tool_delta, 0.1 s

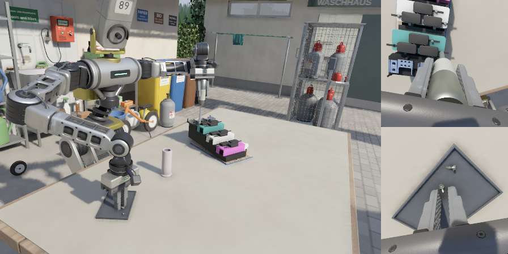R -190 510 703, -5 100 4, -56 0 -83, 13. L 75 248 1236, 9 98 -16, -86 0 -52, 34. Base. Camera 526, 2 32 95, 100 -7 0

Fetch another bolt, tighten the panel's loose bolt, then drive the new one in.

R500500500 L500500501500500500490 B500500500
